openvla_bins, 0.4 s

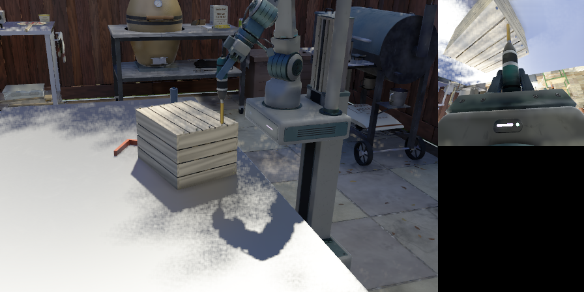R 4 -225 1364, -58 77 26, 7 37 -93, 34. Base. Camera 662, 2 -93 -37

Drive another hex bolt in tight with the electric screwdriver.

127 132 130 128 128 128 0 128 128 128
